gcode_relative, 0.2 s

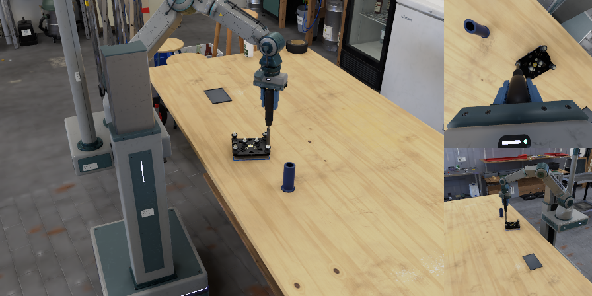R -220 -479 231, -1 0 -100, 74 67 -1, 35. Base. Camera -1564 210 1006, 79 -30 -54, -36 -93 -1

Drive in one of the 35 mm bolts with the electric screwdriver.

G91 G1 X-0.1 Y-0.1 Z-8.3 A0.2 B-0.3 C0.5 S24.6
